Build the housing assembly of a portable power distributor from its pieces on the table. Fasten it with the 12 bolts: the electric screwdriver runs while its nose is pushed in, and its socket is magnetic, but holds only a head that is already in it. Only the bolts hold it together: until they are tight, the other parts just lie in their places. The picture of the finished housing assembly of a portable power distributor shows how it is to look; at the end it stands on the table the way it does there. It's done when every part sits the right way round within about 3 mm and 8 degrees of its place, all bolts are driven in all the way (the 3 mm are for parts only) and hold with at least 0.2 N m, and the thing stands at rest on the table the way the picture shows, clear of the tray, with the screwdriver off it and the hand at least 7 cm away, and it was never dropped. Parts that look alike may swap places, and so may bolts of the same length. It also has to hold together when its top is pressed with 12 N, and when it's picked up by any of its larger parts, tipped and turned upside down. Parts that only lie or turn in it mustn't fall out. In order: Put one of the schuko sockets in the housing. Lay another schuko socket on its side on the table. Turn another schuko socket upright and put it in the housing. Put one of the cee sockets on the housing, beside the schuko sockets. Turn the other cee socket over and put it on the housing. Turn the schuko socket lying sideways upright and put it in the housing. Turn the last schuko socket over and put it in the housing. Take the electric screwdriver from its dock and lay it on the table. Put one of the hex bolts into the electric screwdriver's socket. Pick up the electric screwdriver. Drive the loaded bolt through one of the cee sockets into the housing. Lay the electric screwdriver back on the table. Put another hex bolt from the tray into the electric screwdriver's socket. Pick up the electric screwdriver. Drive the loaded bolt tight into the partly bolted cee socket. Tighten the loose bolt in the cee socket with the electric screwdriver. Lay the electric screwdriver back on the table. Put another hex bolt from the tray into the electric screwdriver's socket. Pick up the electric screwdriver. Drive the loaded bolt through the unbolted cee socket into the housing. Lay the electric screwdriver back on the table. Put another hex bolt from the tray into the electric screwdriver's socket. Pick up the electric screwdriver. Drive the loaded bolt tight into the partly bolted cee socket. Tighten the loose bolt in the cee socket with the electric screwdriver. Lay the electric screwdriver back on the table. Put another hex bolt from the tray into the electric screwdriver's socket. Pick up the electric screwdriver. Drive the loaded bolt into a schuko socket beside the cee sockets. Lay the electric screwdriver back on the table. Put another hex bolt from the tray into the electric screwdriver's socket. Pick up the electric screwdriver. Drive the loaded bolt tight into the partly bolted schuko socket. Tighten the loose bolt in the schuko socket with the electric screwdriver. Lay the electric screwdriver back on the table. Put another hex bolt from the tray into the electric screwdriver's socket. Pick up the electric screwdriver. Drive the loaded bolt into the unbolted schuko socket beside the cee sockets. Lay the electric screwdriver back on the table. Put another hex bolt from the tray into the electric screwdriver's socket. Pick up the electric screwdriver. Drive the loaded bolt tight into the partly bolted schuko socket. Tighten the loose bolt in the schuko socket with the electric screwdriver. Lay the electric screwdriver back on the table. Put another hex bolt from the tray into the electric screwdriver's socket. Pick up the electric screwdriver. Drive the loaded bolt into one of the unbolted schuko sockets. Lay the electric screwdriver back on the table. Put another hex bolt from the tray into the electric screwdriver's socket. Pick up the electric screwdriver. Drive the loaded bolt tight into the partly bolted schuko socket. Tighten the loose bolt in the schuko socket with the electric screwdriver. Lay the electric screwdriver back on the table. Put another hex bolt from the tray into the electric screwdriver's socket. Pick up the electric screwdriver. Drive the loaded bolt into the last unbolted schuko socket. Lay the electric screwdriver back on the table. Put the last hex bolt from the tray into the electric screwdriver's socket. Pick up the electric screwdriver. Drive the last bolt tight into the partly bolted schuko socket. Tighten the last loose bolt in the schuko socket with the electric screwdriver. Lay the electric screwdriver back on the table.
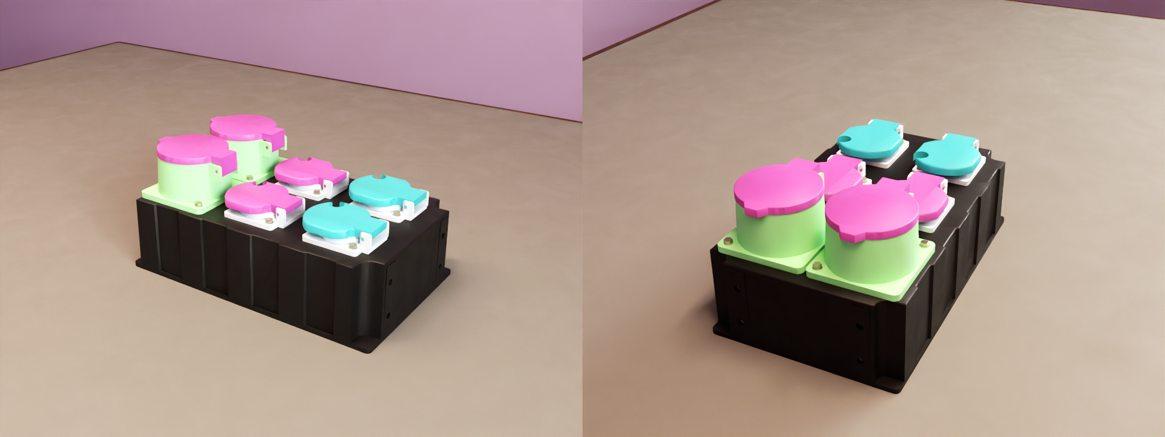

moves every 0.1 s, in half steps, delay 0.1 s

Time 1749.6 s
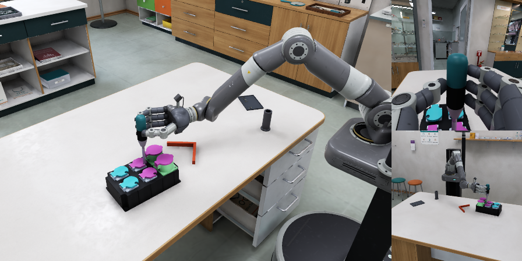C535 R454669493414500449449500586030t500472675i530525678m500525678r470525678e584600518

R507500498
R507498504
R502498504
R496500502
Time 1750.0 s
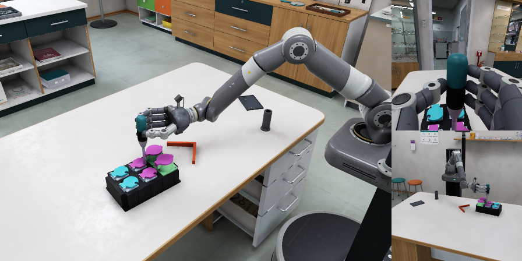C535 R455669492414500449449500586030t500472675i530525678m500525678r470525678e584600517

hold
hold
hold
hold
hold
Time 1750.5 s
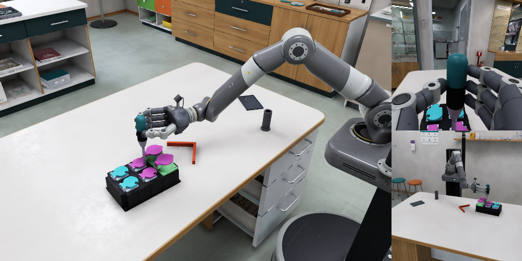C535 R454669492414500449449500586030t500472675i530525678m500525678r470525678e584600517

hold
hold
hold
hold
hold
hold
R500500500
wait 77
R502498501
R502500501
R503500500
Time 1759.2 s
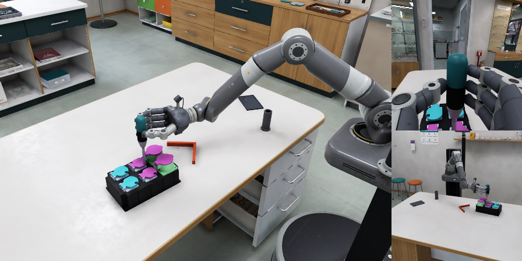C535 R454669493414500449449500586030t500472675i530525678m500525678r470525678e584601518

R504502498
R503500503
R499500507i500487496m500486495
R496500505
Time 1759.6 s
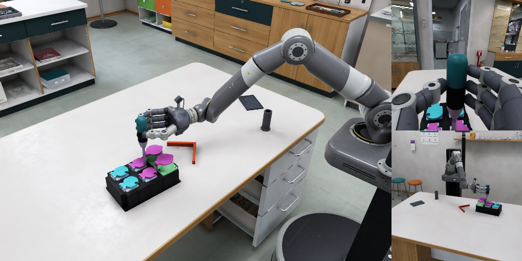C535 R454670493414500449449500586030t500472675i530525678m500525678r470525678e584601518

R496500499
R501498496
R505498497
R506496502
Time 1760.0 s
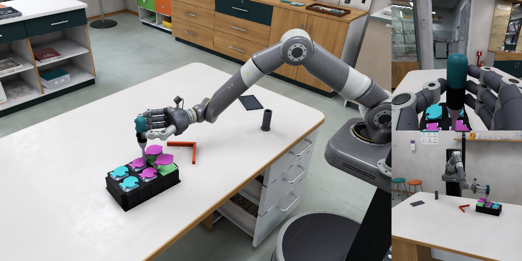C535 R454670493414500449449500586030t500472675i530525678m500525678r470525678e584601518

R503498505
R497500503
R494500498
R498498493
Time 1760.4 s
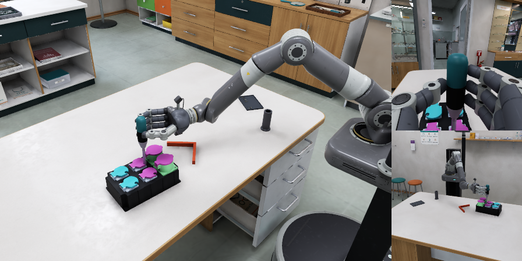C535 R454670493414500449449500586030t500472675i530525678m500525678r470525678e584601518

R507498495
R506498502
R502498507
R496500505
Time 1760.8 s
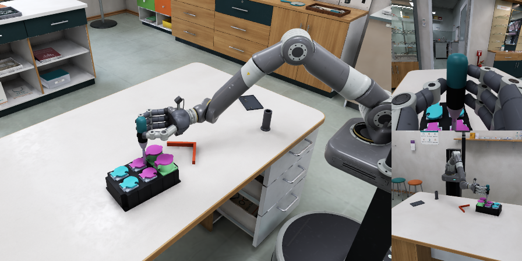C535 R454671493414500449449500586030t500472675i530525678m500525678r470525678e584601518

R493498502
R497498500
R503498500
Ri500486495
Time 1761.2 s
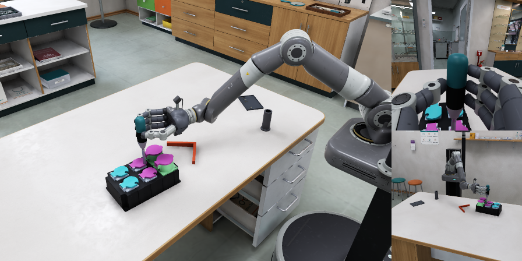C535 R453671493414500449449500586030t500472675i530525678m500525678r470525678e583602518

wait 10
R502498501
R502496501
R503496500
R503496500r500486496
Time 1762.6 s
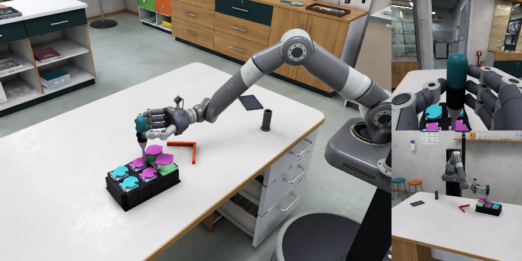C535 R454670493414500449449500586029t500472675i530525678m500525678r470525678e584601518

R506498500
R504500501
R499500504
R495500503
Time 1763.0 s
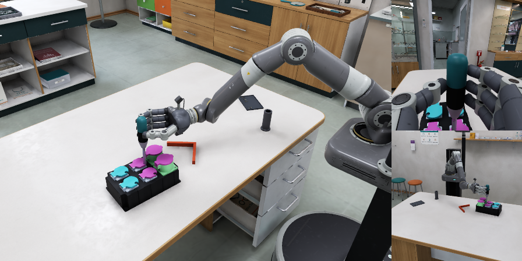C535 R454670493414500449449500586029t500472675i530525678m500525678r470525678e584601518

R497500497
R502498494
R505498497i500486496
R504498501
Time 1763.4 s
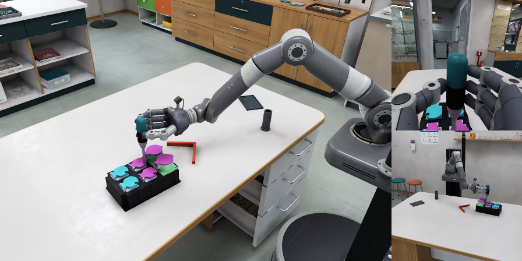C535 R454671493414500449449500586029t500472675i530525678m500525678r470525678e584601518

R500498506r500486495
R496498505
R497498497
R501500493
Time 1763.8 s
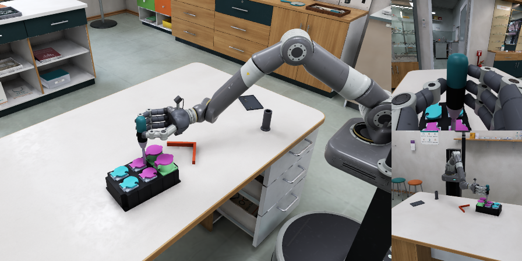C535 R454671493414500449449500586030t500472675i530525678m500525678r470524678e584601518

R505500497
R506502502
R502502507
R497502503
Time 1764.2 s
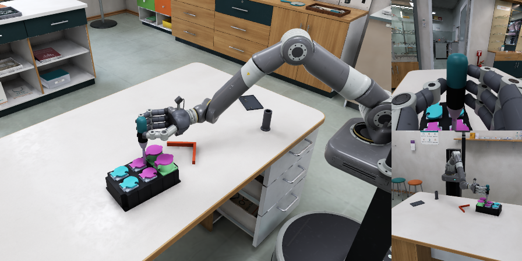C535 R455671493414500449449500586030t500472675i530525678m500525678r470525678e584601518

R494502498
R497502495
R501500498
R503500503
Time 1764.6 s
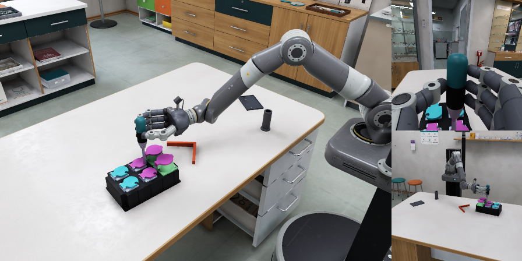C535 R454671493414500449449500586030t500472675i530525678m500525678r470525678e583602518

hold
Rm500486496
hold
hold
hold
hold
hold
hold
hold
hold
hold
hold
hold
hold
hold
hold
hold
hold
hold
hold
hold
hold
hold
hold
hold
hold
hold
hold
Ri500486495
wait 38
R500504500
R502510501
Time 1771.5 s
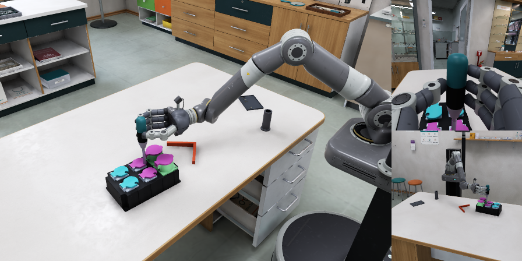C535 R454671493414500449449500586030t500472675i530525678m500525678r470525678e583602518

R502514501
R502516501
R502518501
Rr500487496
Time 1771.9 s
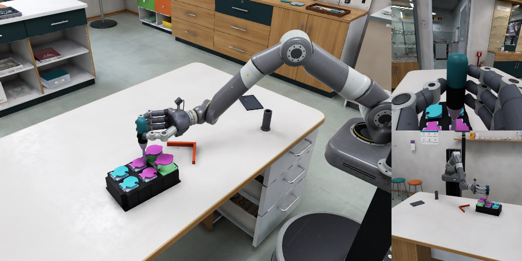C535 R454672493414499449449500586030t500472675i530525678m500525678r470525678e583602518

R500518500
hold
R500518500
hold
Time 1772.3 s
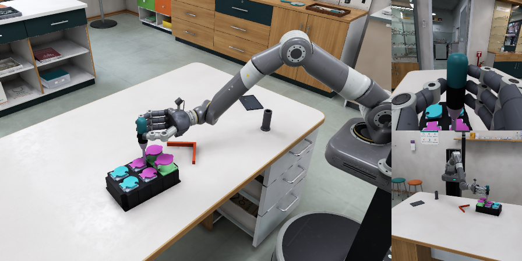C535 R454672493414499449449500586030t500472675i530525678m500525678r470525678e583603518

R500520500
hold
R500518500
hold
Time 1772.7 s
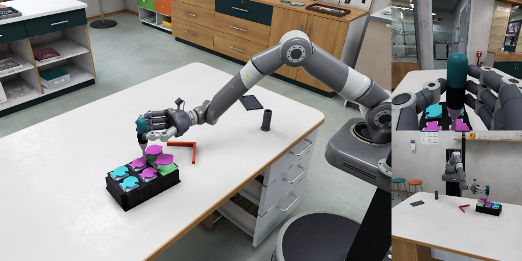C535 R454672493414499449449500586030t500472675i530525678m500525678r470525678e583603518

hold
hold
R502518501
hold
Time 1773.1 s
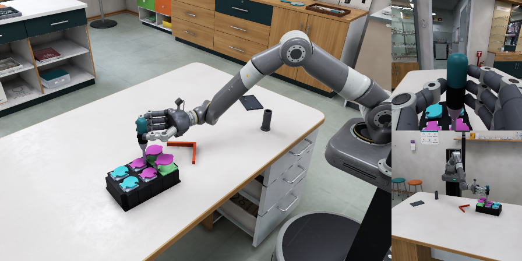C535 R454672493414499449449500586030t500472675i530525678m500525678r470525678e583603518

R500518500
Rm500486495
R500518500
hold
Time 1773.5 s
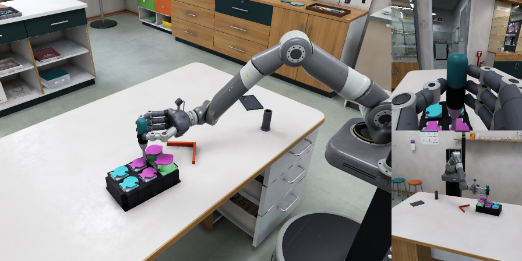C535 R454672493414499449449500586030t500472675i530525678m500525678r470525678e583603518

hold
hold
hold
Re501506530
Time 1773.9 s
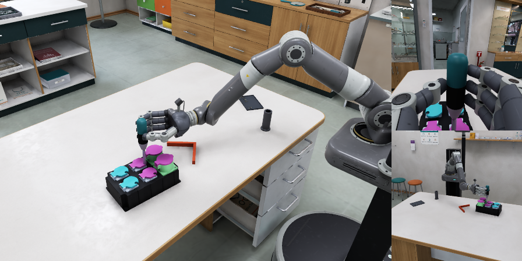C535 R454672493414499449449500586030t500472675i530525678m500525678r470525678e583603518

hold
R500518503
R500518497501500498500
hold
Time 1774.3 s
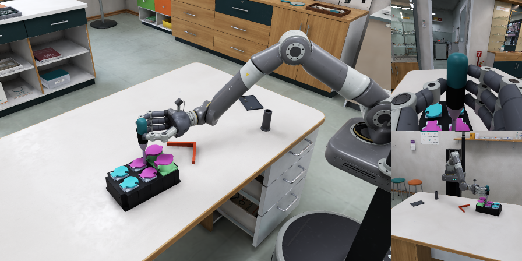C535 R454673493414499450450500586030t500472675i530525678m500525678r470525678e583603522

R502518501
hold
R500518500
hold
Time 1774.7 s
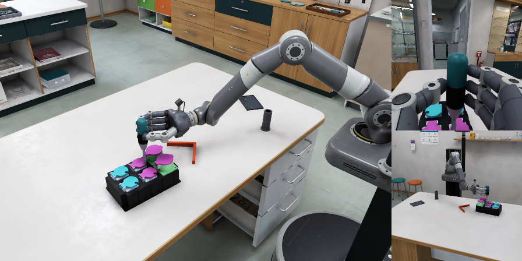C535 R454673493414499450450500586030t500472675i530525678m500525678r470525678e583604522

hold
hold
R500518500
hold
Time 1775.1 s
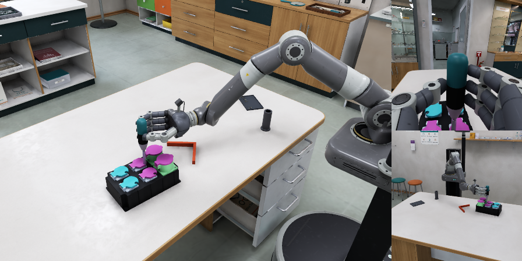C535 R454673493414499450450500586030t500472675i530525678m500525678r470525678e583604522

hold
Ri500485495
Rt500523492m500485495r500485495
hold
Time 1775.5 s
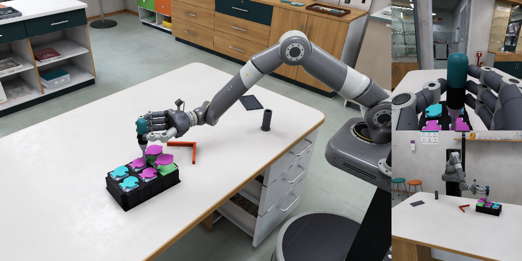C535 R454673493414499449449500586030t500472675i530525678m500525678r470525678e583604522

hold
Rr500486496
hold
hold
